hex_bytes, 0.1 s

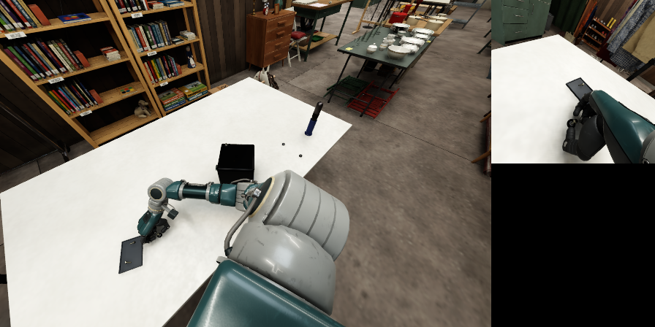R -352 710 177, 6 99 -13, -71 -5 -71, 13, tips 17 27 107, 18 66 108, 6 44 74, -10 41 66, -21 39 60. Base. Head -64 52. Camera 714, 0 79 61, 100 0 0

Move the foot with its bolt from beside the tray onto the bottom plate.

80080480F800800800DCE800800800800800800800800800800800800800800800800800800800800
